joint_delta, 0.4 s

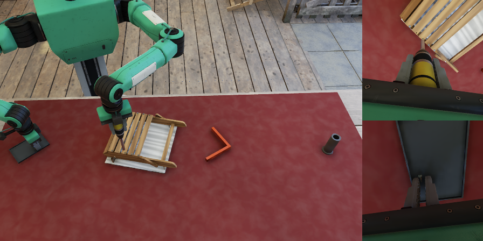R joints 96 71 -120 124 -102 69 124, 434 -354 15, -1 0 -100, -94 -35 1, 10. L joints 96 9 -85 68 -86 97 -122, 675 -12 242, 0 0 -100, 3 100 0, 34. Torso joints 556. Base. Camera 1401 -93 1136, -58 27 -77, 41 91 1

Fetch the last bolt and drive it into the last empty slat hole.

R499502500495502498493497 L501499500499500501500467 B500500500
